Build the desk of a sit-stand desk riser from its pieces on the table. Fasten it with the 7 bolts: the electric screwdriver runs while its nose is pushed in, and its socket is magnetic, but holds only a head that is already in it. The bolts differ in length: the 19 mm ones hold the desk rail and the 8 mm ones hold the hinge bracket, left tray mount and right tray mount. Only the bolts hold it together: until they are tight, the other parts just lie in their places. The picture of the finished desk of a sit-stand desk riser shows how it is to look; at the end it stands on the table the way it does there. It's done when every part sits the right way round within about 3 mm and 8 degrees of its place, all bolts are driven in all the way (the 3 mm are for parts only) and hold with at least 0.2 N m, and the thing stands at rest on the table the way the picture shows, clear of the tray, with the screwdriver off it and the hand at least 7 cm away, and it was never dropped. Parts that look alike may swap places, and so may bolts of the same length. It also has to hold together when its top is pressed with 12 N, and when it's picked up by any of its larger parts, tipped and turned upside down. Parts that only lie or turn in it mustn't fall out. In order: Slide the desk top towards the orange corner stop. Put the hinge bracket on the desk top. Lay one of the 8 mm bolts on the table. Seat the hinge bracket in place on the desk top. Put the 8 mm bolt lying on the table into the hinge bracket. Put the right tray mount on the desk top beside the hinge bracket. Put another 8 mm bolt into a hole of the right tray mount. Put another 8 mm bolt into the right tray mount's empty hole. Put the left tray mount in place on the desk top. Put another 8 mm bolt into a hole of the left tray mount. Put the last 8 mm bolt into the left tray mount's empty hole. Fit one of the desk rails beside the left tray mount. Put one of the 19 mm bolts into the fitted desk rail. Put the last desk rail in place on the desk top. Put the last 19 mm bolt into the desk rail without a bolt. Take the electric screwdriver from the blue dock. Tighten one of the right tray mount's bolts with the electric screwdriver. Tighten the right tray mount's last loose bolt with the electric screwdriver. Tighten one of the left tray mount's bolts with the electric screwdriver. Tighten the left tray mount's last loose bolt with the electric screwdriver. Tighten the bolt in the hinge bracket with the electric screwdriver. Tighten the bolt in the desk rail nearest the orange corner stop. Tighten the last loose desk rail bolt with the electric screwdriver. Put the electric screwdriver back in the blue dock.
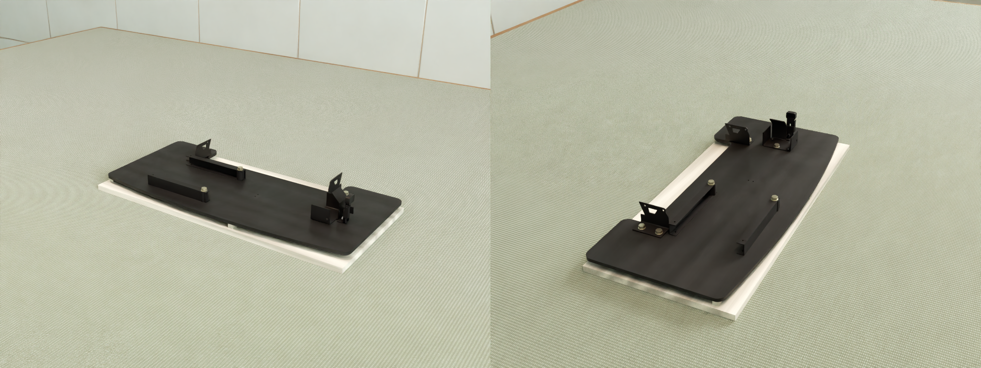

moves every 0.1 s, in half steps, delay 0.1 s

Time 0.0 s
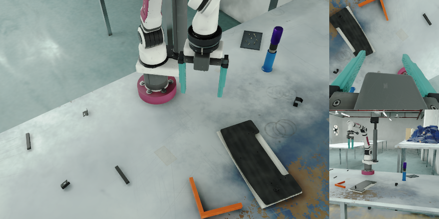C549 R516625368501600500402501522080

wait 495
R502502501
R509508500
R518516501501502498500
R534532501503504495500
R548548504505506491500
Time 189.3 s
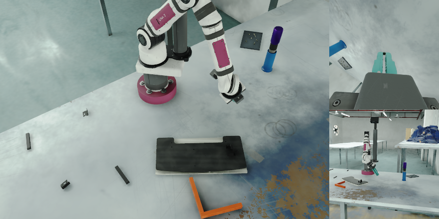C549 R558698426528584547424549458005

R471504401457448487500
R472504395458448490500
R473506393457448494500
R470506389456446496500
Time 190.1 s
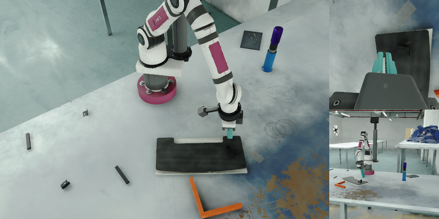C549 R547700384516598510484513402005

R486522448479476504500
R492518470487488502500
hold
hold
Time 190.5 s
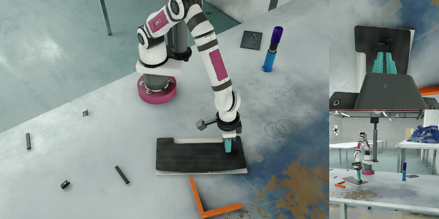C549 R544703374513599500498501400005

hold
R500502500
hold
hold
hold
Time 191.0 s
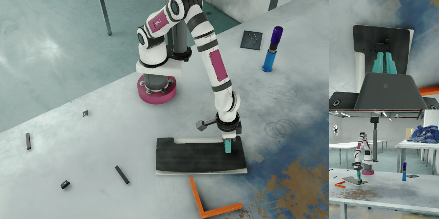C549 R544704374513599500498500400005

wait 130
R500498500
R500488500
R500474500
R501468507503504499500
R499472518509510500500
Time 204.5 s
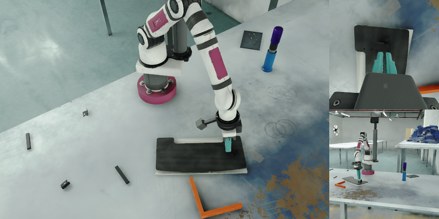C549 R544701374513599500498500400005

R502486538520522502500
R503500559531536502500
R506510579541552505500
R507514593549562507500
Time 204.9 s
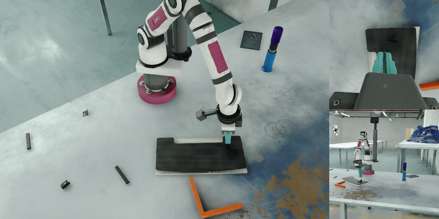C549 R544698382513599510482512402005

R511514598554566510500
R516514598556566511500
R520512594557566514500
R526510588556564518500
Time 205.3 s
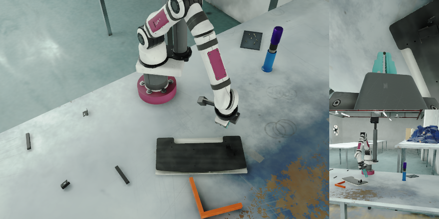C549 R547701403519589541437543435005

R529508583557564521500
R532508578559564522500
R534508570558562523500
R537508560560560524500
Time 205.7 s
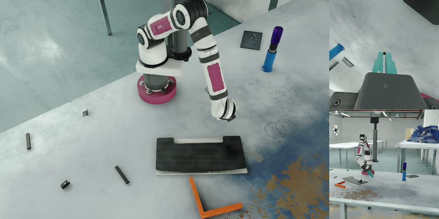C549 R553703420530572563412546490005

R538506551559560526500
R538506542559558526500
R537508532554552526500
R533508523549544523500
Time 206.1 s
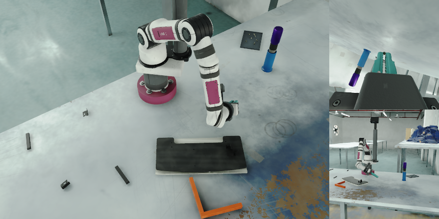C549 R559704430545553572410526536005

R524510514535532515500
R515514506522520510500
R508520502510510506500
R503526502503504502500
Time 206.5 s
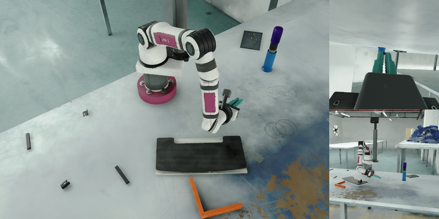C549 R564707434556539573420502560005

R502524501
R500516500
R499508502
hold
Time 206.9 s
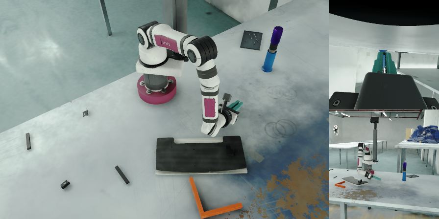C549 R565711434557539573421501562005

hold
hold
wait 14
R500502500
hold
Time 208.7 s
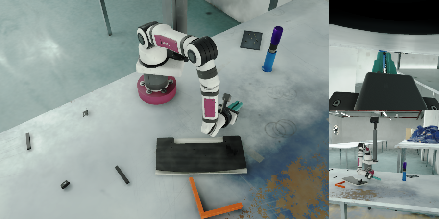C549 R565711434557539572421501562005

R500504500
hold
R501502498
R501502498
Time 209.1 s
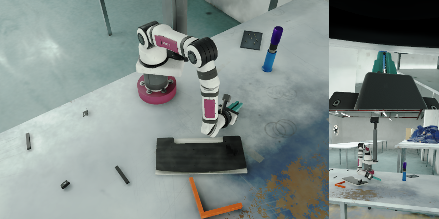C549 R565712434557539572421501562005

hold
R500502500
R500502500
R501502498
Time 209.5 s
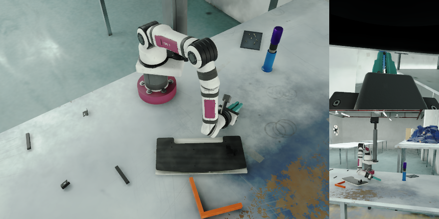C549 R565712434557539572421501562005

R500502500
hold
R500504500
R500506500
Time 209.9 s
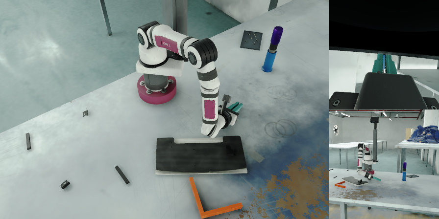C549 R565713434557539572421501562005

R500500500
hold
hold
hold
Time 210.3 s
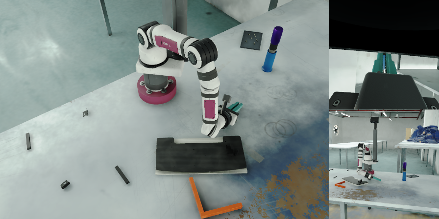C549 R565713434557539572421501562005

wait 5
R500500500500500500514
R500500500500500500509
hold
hold
hold
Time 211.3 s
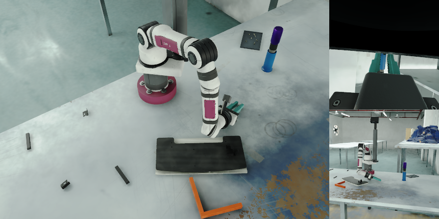C549 R565713434557539572421501562014

hold
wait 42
R497490501
R496478500497496498507
R490466497485488494500
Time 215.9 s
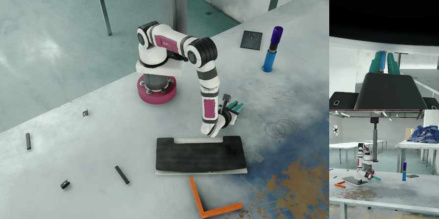C549 R565710434557539572421502561014

R482462492475476488513
R472468484462464481500
R463482477451454477500
R460488466445446476500
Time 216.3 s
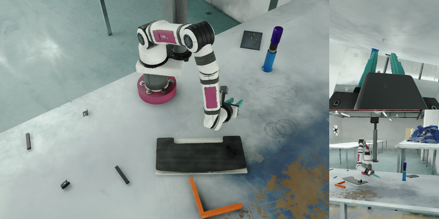C549 R560705431547550573412521543027

R459490454443440475506
R463492443443438475500
R466494435443438475506
R467494429444436478500
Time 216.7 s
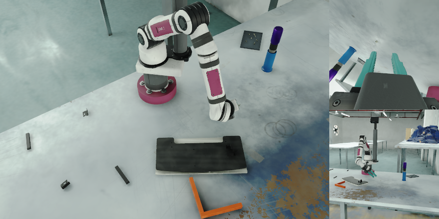C549 R552702419528573562413547485039

R469492421443434479507
R473492414444434482500
R477492407444432485506
R484490402445432487500
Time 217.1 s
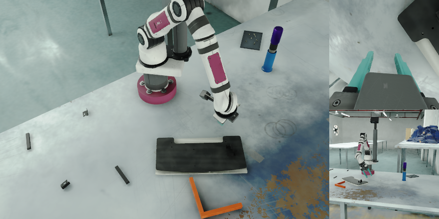C549 R546700402516591539440540431052

R491488398444432489506
R495494403448436491500
R501506413455442495500
R504514431464456498500
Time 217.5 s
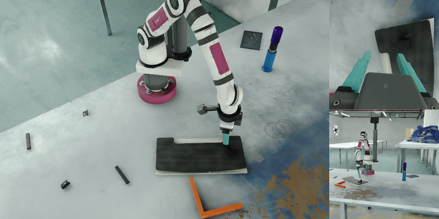C549 R545699382511599511481513403058

R504518452475470500500
R501514473484484500500
hold
R501502498
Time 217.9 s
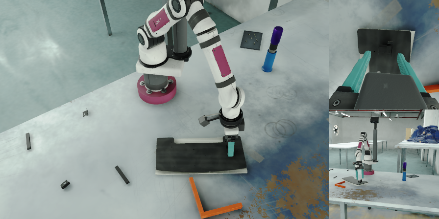C549 R546701376511599501494501400058

hold
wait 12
R500502500
R501506498500498500493
R501512498
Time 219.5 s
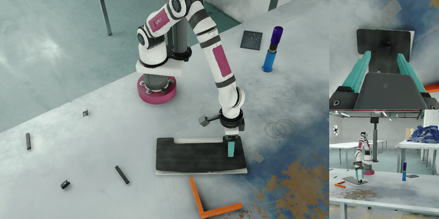C549 R546702376511599500494501400058

R501518498500500500493
R502522501498500499493
R502526501
R502524501
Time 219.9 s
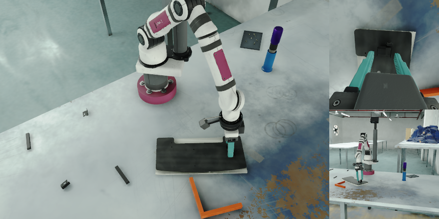C549 R546705376511599500495500400044

R500520500501500498500
R500514500
R502508501
hold
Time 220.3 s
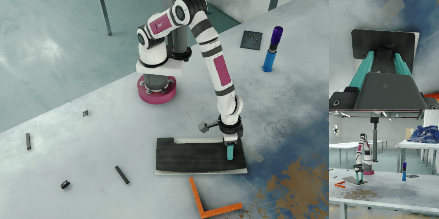C549 R546710376512599500495500400044

hold
hold
R499502502500500500493
hold
hold
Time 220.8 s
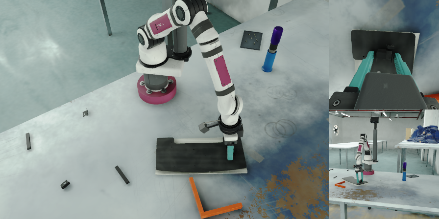C549 R546710376512599499495500400044

hold
R501502503502500501493
hold
R500502500500500500493
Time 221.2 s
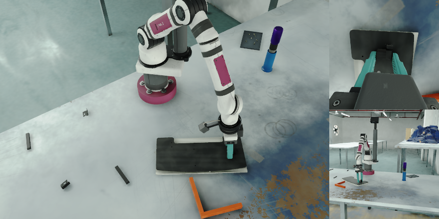C549 R546710376511599499495500400033

hold
hold
hold
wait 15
R500494500
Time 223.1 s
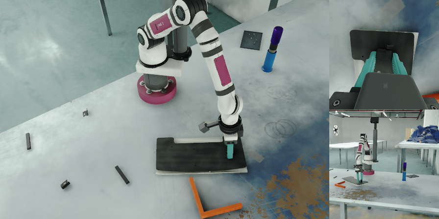C549 R546710376511599499495500400033

R500484500501500503500
R500472496501496510500
R498466487499494518500
R497484489499494518500
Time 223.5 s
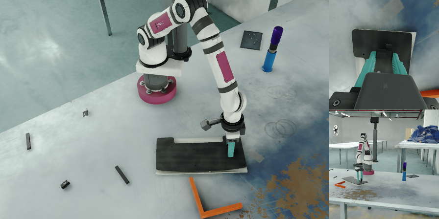C549 R546706375507600500497500400033

R498510495
R499522497
R501520498
R502512501
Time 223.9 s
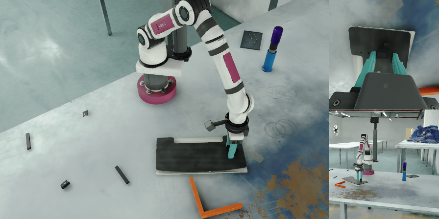C549 R546707374501600500499500400033

hold
hold
hold
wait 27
R500504500
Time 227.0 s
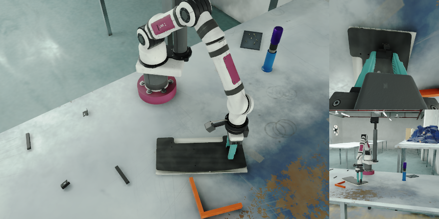C549 R546708374501600499499499400033

R501506503500498500500
R501506503
hold
hold
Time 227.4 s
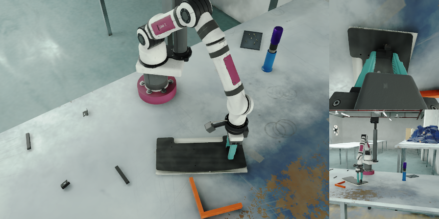C549 R546709375501600499500499400033

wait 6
R500504500
R500508500
hold
hold
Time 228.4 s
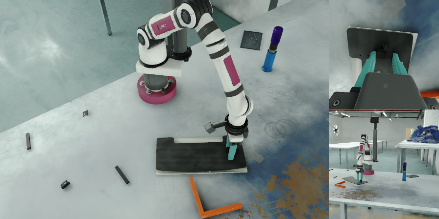C549 R546710374501600499500499400033

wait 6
R500502500500500500514
R500502500500500500510
hold
R500500500
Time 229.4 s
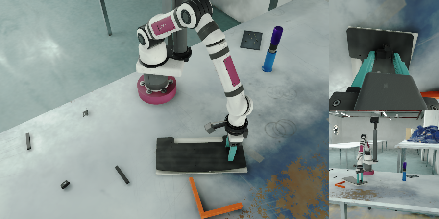C549 R546710374501600499500499400045

hold
hold
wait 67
R500490500
R501478498
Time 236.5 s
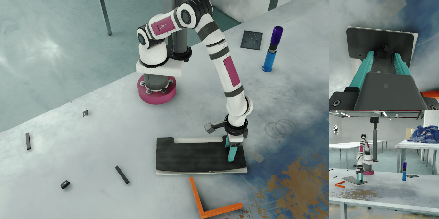C549 R546710374501600499500499400043

R502466501
R501458503502502501500
R496466519509512500500
R494482536516524500493
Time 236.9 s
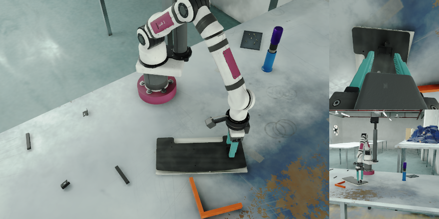C549 R546702376501600501496501400043

R491498561526540503500
R492504583536554504500
R493504597544564507500
R498504602547568510493
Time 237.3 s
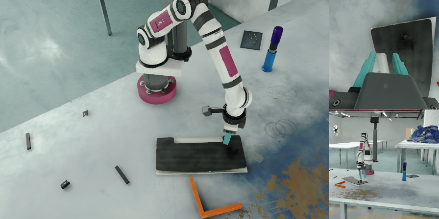C549 R545702389502598520468519407036

R505502601550570512500
R511502598551570515500
R517500592553570516500
R524500584552568518493
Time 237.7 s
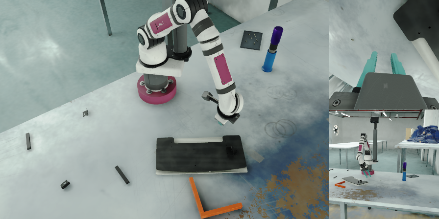C549 R546703411512585552423541451029

R529500576552566518500
R532502566553566520500
R535500556554566521500
R540500548556564522494
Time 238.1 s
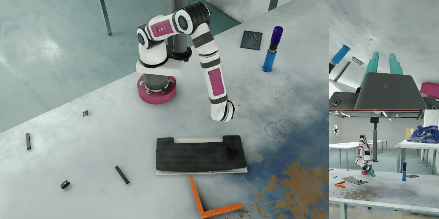C549 R551703424528568568407538500022

R544500536554562521500
R544500527552560522500
R537502516545550518500
R530504508538538514500
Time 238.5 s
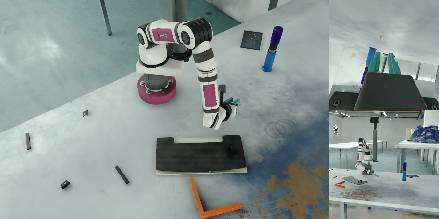C549 R561703432552545573416511553016

R520516502525526509500
R511528501511514504500
R504530500
R501524498500502500500
